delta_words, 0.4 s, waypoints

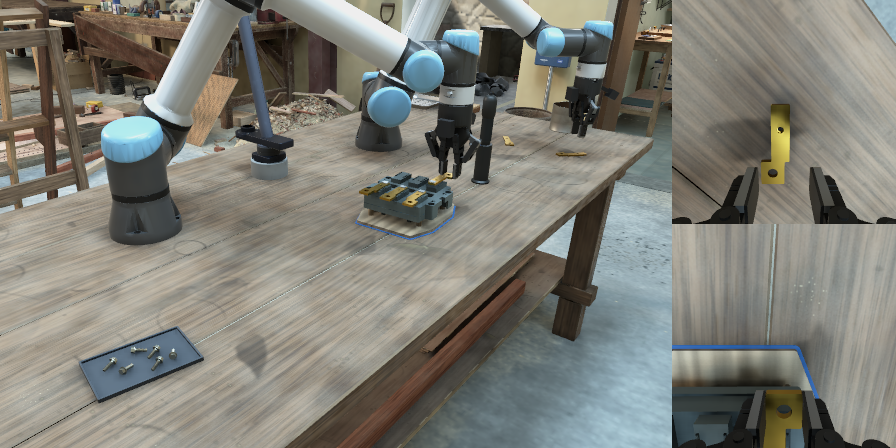R 266 418 1217, 1 100 -1, 81 -1 -58, 23. L 726 431 1618, -1 100 -1, 11 -1 -99, 34. Camera 520, 0 42 91, 100 -1 0

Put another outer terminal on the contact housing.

R down 6 close 11 L right 0
